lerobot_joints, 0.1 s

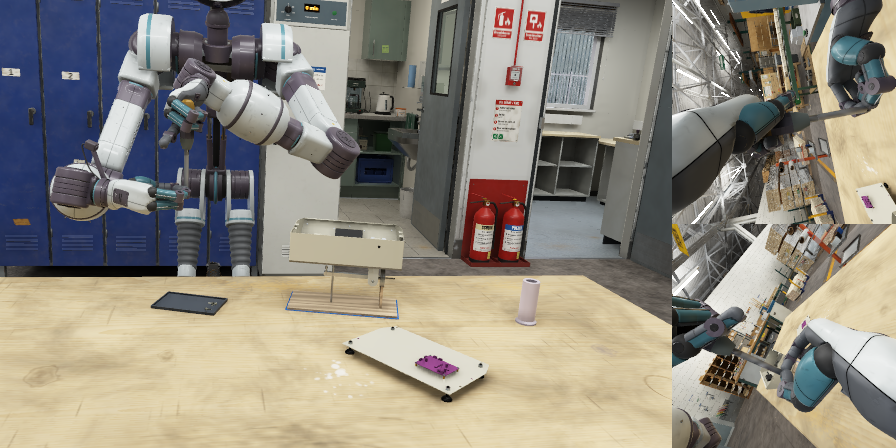R joints 45 15 -8 79 97 -74 23, 742 -52 254, -41 91 -2, 91 40 -14, 0, tips 24 50 133, 28 65 135, 9 55 84. L joints 73 19 -59 111 -8 -87 -7, 787 -6 398, 68 59 -43, -69 72 -11, 0, tips 84 -118 98, 31 -46 90, 7 -50 80. Torso joints 517. Base. Camera 2123 27 532, -95 19 -24, 18 98 6
{"right_j1.pos": 45.2, "right_j2.pos": 15.0, "right_j3.pos": -8.2, "right_j4.pos": 78.9, "right_j5.pos": 97.2, "right_j6.pos": -74.3, "right_j7.pos": 22.6, "right_grip.pos": 0, "right_thumb_x.pos": 23.7, "right_thumb_y.pos": 49.7, "right_thumb_z.pos": 133.0, "right_index_x.pos": 28.2, "right_index_y.pos": 65.0, "right_index_z.pos": 135.5, "right_middle_x.pos": 8.7, "right_middle_y.pos": 54.7, "right_middle_z.pos": 83.6, "left_j1.pos": 72.5, "left_j2.pos": 18.8, "left_j3.pos": -58.6, "left_j4.pos": 110.7, "left_j5.pos": -8.3, "left_j6.pos": -87.0, "left_j7.pos": -7.2, "left_grip.pos": 0, "left_thumb_x.pos": 84.4, "left_thumb_y.pos": -118.0, "left_thumb_z.pos": 98.0, "left_index_x.pos": 31.0, "left_index_y.pos": -45.7, "left_index_z.pos": 89.7, "left_middle_x.pos": 7.4, "left_middle_y.pos": -49.8, "left_middle_z.pos": 80.5, "t1.pos": 517.4, "forward.pos": 0.0, "left.pos": 0.0, "turn_left.pos": 0.0}

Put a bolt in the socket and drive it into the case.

{"right_j1.pos": 44.8, "right_j2.pos": 14.7, "right_j3.pos": -8.3, "right_j4.pos": 77.5, "right_j5.pos": 97.2, "right_j6.pos": -74.3, "right_j7.pos": 20.9, "right_grip.pos": 0, "right_thumb_x.pos": 25.6, "right_thumb_y.pos": 52.5, "right_thumb_z.pos": 132.1, "right_index_x.pos": 28.4, "right_index_y.pos": 62.1, "right_index_z.pos": 134.0, "right_middle_x.pos": 8.7, "right_middle_y.pos": 55.2, "right_middle_z.pos": 82.6, "left_j1.pos": 72.6, "left_j2.pos": 18.8, "left_j3.pos": -58.6, "left_j4.pos": 110.8, "left_j5.pos": -8.3, "left_j6.pos": -87.1, "left_j7.pos": -7.4, "left_grip.pos": 0, "left_thumb_x.pos": 83.1, "left_thumb_y.pos": -117.4, "left_thumb_z.pos": 99.1, "left_index_x.pos": 30.9, "left_index_y.pos": -46.3, "left_index_z.pos": 85.6, "left_middle_x.pos": 7.5, "left_middle_y.pos": -52.4, "left_middle_z.pos": 75.5, "t1.pos": 517.5, "forward.pos": 0.0, "left.pos": -0.1, "turn_left.pos": 0.0}
